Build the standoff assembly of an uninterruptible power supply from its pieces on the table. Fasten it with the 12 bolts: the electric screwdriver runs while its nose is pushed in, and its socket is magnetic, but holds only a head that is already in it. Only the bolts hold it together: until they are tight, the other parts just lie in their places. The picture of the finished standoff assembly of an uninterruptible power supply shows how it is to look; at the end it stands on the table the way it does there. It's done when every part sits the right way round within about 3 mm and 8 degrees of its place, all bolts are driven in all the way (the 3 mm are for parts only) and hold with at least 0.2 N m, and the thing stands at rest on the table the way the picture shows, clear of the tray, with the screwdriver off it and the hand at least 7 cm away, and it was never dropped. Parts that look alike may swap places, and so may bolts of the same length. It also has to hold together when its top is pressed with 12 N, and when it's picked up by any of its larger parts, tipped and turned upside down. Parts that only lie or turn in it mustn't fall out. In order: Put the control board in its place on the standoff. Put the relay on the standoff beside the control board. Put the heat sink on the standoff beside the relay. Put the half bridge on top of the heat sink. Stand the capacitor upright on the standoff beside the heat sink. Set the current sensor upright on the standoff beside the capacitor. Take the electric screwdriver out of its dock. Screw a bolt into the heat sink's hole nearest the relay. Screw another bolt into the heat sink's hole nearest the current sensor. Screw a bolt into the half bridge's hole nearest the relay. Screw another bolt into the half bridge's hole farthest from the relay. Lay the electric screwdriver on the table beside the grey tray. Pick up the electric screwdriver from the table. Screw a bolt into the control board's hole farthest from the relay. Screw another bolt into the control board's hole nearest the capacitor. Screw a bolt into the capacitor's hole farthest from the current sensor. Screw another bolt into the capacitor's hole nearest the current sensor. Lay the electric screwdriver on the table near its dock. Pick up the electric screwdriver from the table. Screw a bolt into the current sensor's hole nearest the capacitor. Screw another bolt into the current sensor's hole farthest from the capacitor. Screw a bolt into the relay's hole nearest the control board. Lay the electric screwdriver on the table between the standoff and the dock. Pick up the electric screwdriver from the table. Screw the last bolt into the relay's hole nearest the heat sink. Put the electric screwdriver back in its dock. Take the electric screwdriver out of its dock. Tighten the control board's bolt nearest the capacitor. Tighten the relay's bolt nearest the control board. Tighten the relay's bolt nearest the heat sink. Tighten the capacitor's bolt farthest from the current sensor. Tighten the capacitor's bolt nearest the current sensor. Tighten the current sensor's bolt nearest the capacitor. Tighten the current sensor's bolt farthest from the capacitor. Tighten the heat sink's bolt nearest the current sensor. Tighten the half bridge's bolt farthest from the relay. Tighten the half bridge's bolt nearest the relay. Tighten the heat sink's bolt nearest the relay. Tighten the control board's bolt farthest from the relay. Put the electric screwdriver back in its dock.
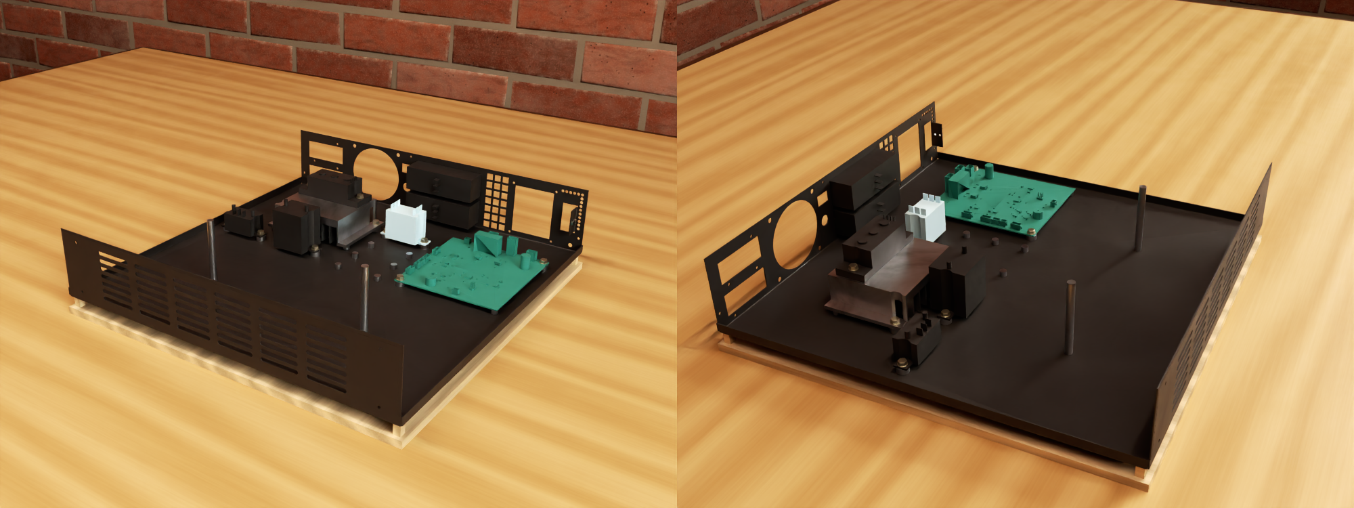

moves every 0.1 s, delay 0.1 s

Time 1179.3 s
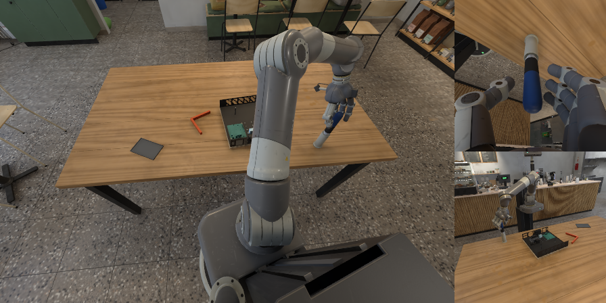C557 R623649392523593471579500562057t500459675i530539678m500539678r470539678e532560354 E478557

Rt500520495i500489498m500490498r500490498
Rt500525492i500486497m500486497r500486497
Rt500522493i500487497m500486497r500486498
Rt500516495i500489498m500488498r500488498
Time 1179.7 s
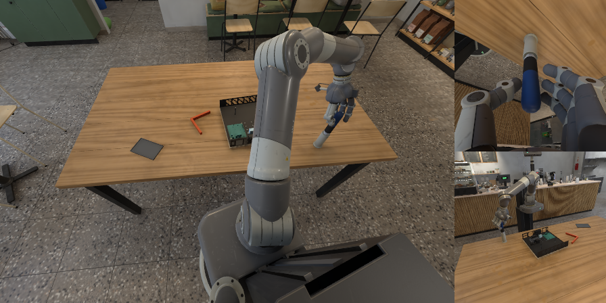C557 R624649392523593471579500562030t500476672i530528676m500529676r470529676e533560354 E478557

Ri500492499m500485497r500491499
Rt500513497i500494500m500484497
R500500500t500514496i500495500m500482497r500495500
R499500499t500515495i500496500m500481496
